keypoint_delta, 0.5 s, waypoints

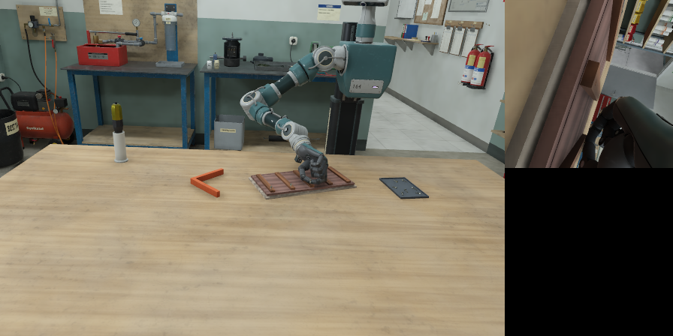R 205 499 1094, -31 46 -83, 94 0 -35, 0, tips 17 40 106, 19 52 108, 6 43 72, -10 40 64, -21 40 58. Base. Camera 527, 2 38 92, 100 -4 0

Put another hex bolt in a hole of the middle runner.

R500500500496500501504500498t501501499i500499499m500500500r500500500l500500500 B500500500
